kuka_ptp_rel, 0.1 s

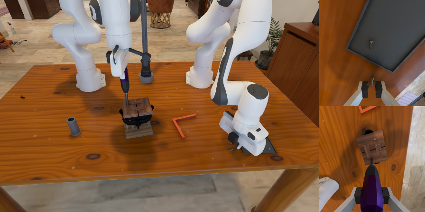R joints 1 -12 33 133 8 56 -56, 459 -86 310, 1 1 -100, 99 -10 1, 32. L joints -12 33 9 124 -12 24 -57, 614 381 32, 0 0 -100, 90 45 0, 12. Camera 1118 3 669, -78 6 -63, 7 100 1

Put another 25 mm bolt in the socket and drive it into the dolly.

R: GRIP(23.4)
L: PTP_REL {A1 -0.06, A2 -0.03, A3 0.01, A4 -0.03, A5 0.02, A6 0.06, A7 -0.06}
